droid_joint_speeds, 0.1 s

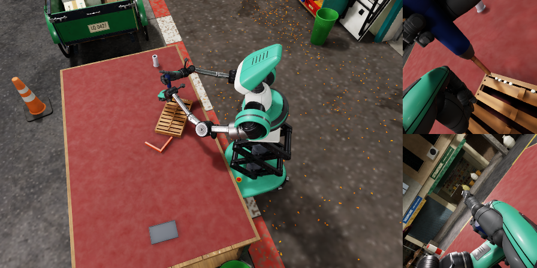R joints 44 29 -20 90 97 -32 38, 665 -94 237, 13 99 5, 99 -13 0, 0, tips 66 95 80, 22 49 84, 5 45 82, -12 42 76, -29 50 78. L joints 73 -2 -48 57 39 -66 4, 666 -85 63, 0 0 -100, -79 61 0, 0, tips 21 -44 81, 17 -48 125, 7 -43 74, -10 -40 66, -22 -39 59. Torso joints 176. Base. Camera 129 1146 1579, 13 -55 -83, -98 -21 -2

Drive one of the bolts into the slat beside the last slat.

[0.06, 0.05, -0.03, 0.06, -0.08, 0.01, 0.17, 1.00, 0.000, 0.000, 0.000, 0.000, 0.000, 0.000, 0.000, 0.000, 0.000, 0.000, 0.000, 0.000, 0.000, 0.000, 0.000, 0.00, 0.00, 0.00, 0.01, 0.00, 0.00, 0.00, 1.00, 0.000, 0.000, 0.000, 0.000, 0.000, 0.000, 0.000, 0.000, 0.000, 0.000, 0.000, 0.000, 0.000, 0.000, 0.000, 0.000, 0.000, 0.000, 0.00]
